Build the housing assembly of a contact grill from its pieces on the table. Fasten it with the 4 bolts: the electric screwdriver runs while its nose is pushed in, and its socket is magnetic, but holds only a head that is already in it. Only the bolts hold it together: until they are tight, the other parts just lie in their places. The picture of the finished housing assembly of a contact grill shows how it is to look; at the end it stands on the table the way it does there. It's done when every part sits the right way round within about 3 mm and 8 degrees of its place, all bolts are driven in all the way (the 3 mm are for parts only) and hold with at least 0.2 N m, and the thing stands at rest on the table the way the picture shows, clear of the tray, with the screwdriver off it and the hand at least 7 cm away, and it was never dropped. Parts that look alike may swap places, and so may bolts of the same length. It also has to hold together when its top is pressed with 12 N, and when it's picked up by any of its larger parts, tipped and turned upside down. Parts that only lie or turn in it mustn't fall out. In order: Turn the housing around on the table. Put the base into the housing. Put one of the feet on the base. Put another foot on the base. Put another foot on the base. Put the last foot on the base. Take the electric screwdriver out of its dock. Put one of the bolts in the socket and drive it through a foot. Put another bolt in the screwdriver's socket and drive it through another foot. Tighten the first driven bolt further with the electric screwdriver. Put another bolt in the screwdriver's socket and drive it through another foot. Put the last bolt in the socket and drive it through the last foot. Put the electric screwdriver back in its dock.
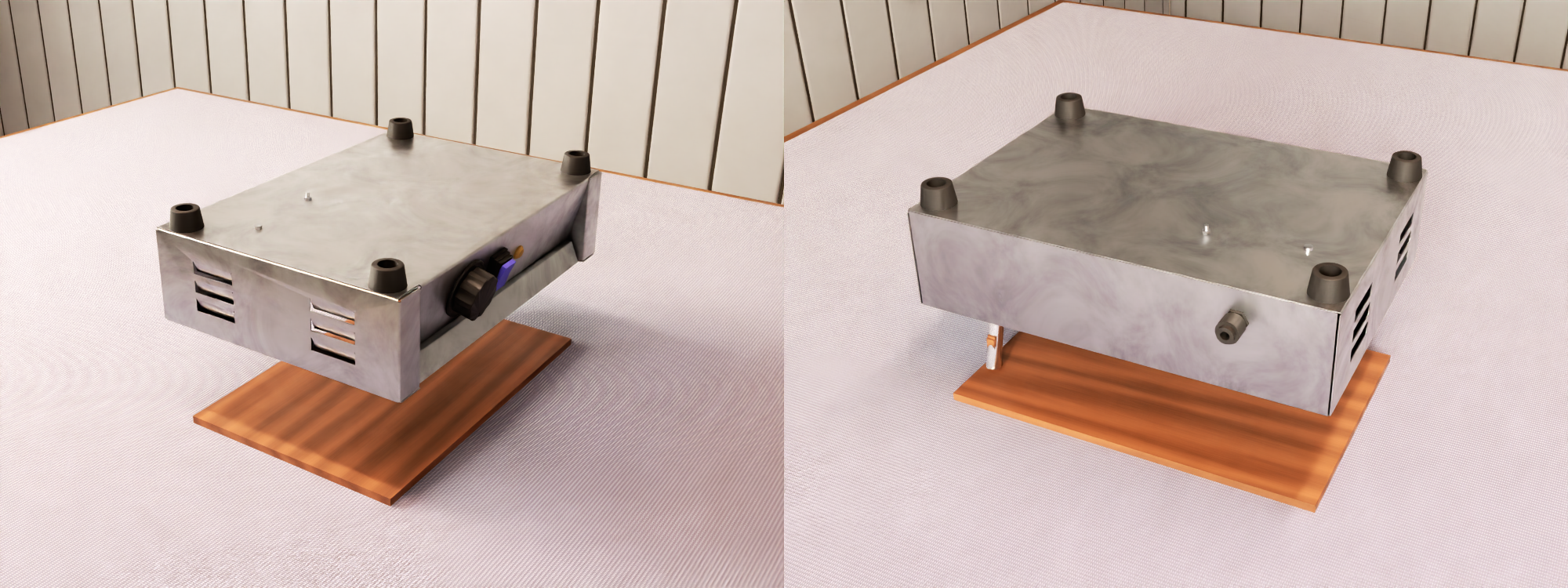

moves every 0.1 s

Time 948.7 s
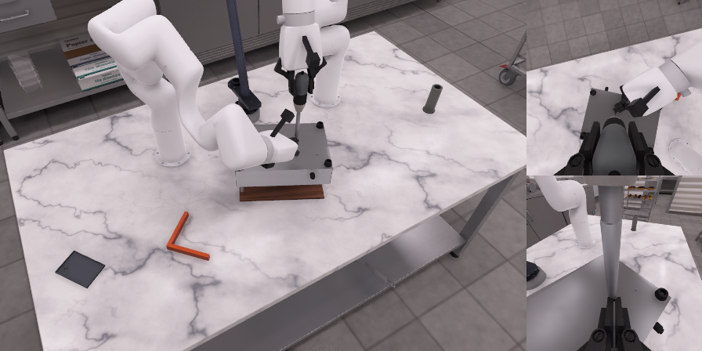C549 R521708463556550566577500436002e419624485 L524662465508594468404500474036e552622586

R500499500
R500498500
hold
R500500500
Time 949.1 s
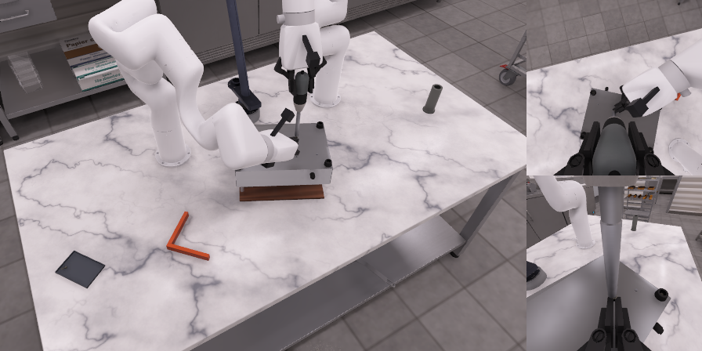C549 R521707463556550566577500436002e419624486 L524661465509594467404500474036e552622586

hold
R500500500
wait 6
R500500501
hold
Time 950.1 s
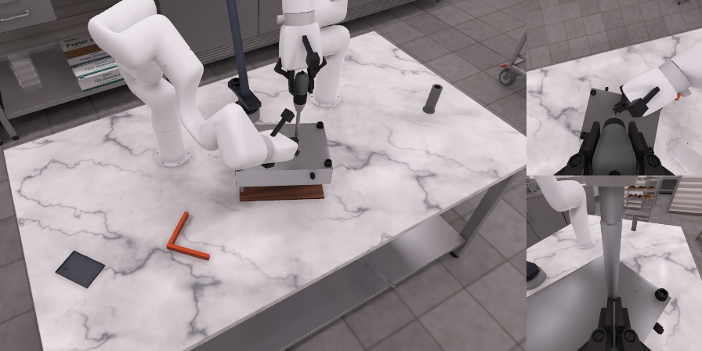C549 R521708463556550566577500436002e419624485 L524662465509594468404500474036e552622586

hold
hold
hold
hold
hold
R500499499
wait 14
L500499499
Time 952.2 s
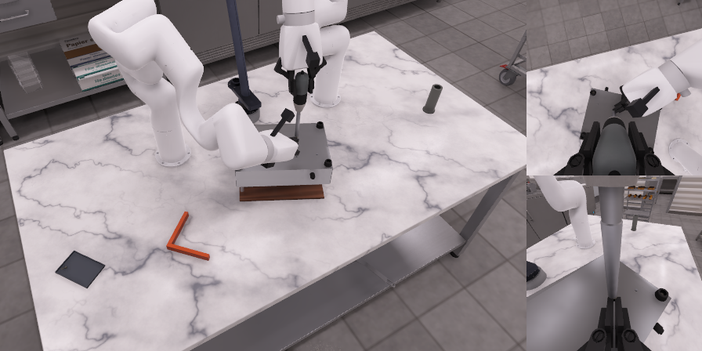C549 R521708463556550566577500436002e419624485 L524661465509594467404500474036e552622586

L501499498
hold
L501500499
L500500500
L500500501
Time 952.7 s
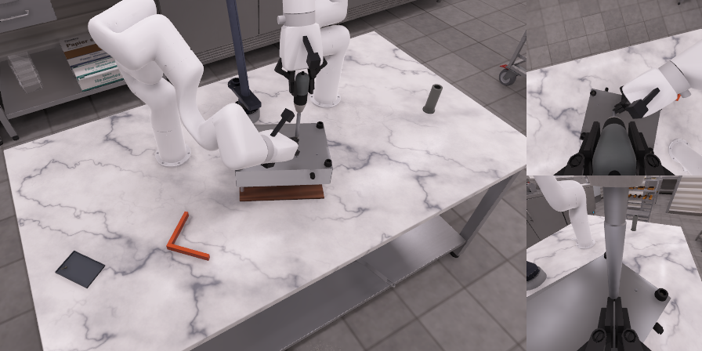C549 R521708463556550566577500436002e419624485 L524661465508594468404500474036e552622585

hold
L500499500
L499499499
L499499498
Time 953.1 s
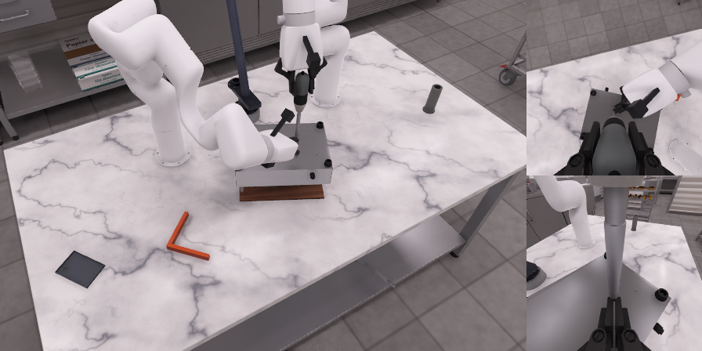C549 R521708463556550566577500436002e419624485 L524661465508594468404500474036e552622585

L500500499
L501499500
L501499501
L501499501
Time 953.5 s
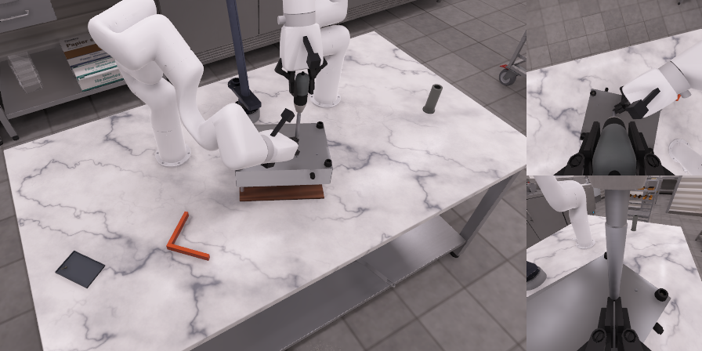C549 R521708463556550566577500436002e419624485 L524662465508594468404499474036e553622585

L500499501
L499500500
hold
L498500500
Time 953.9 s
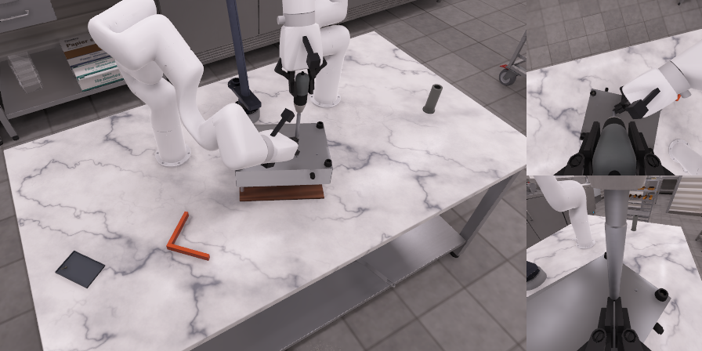C549 R521708463556550566577500436002e419624485 L524662465509594467404500474036e552622585

hold
L500499500
R501499500 L501499500
L501500500
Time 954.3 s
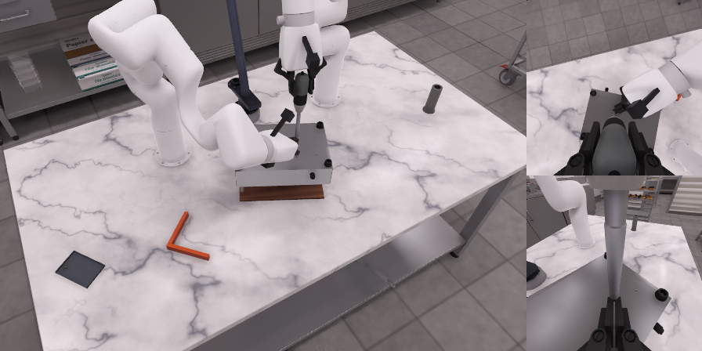C549 R521708463556550566577500436002e419624485 L524662465509594468404500474036e552622585

hold
hold
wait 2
Le505499499
hold
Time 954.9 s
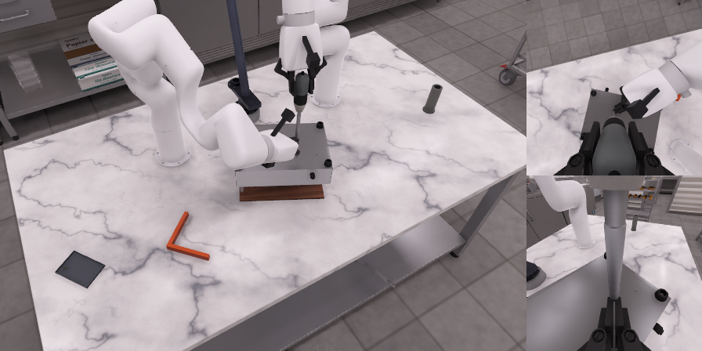C549 R521708463556550566577500436002e419624485 L524662465509594467404500474036e553622585

hold
hold
L500500500500502500500
L500499500500506500500
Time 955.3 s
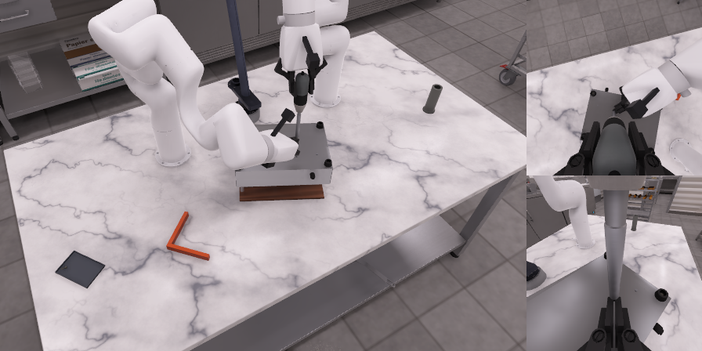C549 R521708463556550566577500436002e419624485 L524662465508594467403500476036e554622585

L500499500500509500500
L500499499500510500500
L500500500500510500500
L500500500500510501500
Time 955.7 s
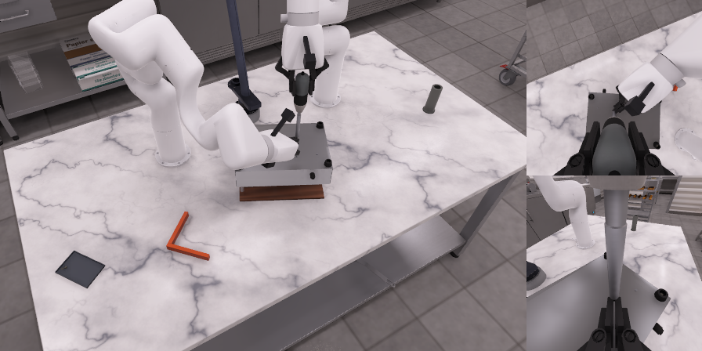C549 R521708463556550566577500436002e419624485 L524662465504594467401500489036e554622586

L500499500500510500500
L499499500500511500500
L500499500500510500500
R500500500500500499500 L500500500500510500500
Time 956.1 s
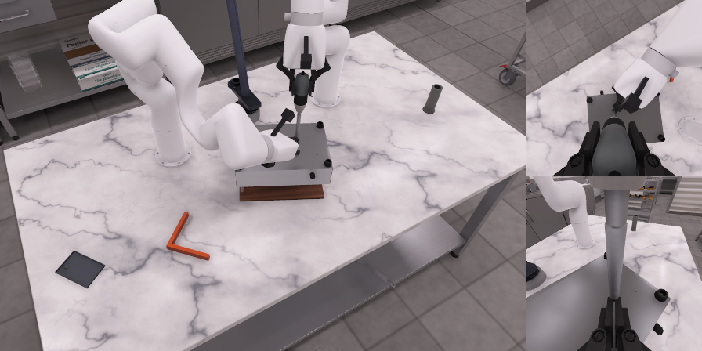C549 R521707463556550566577500436002e419624485 L524661464497594467400499506036e554622587

L500500500500508500500
hold
L500499500500501500500
L500499500
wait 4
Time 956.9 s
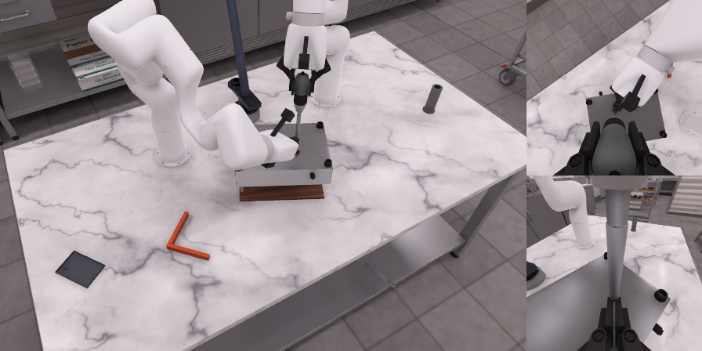C549 R521708463556550566577500436002e418624485 L524662464496594467401499512036e554622587

L500499500500501500500
L500500500500504500500
L500500500500508500500
L500500500500510500500
